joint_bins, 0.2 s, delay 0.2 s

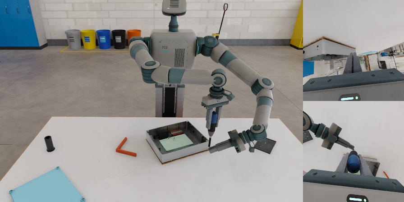R joints 85 -10 -83 63 -98 94 47, 626 176 254, 0 0 -100, 42 -91 0, 37. L joints 54 47 -77 73 139 -58 82, 627 190 94, 0 -89 -46, 100 0 0, 2. Torso joints 770. Base. Camera 1604 -110 896, -89 -2 -46, -2 100 -1

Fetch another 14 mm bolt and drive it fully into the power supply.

128 128 128 128 128 128 128 0 128 128 128 128 128 128 128 8 128 128 128 128
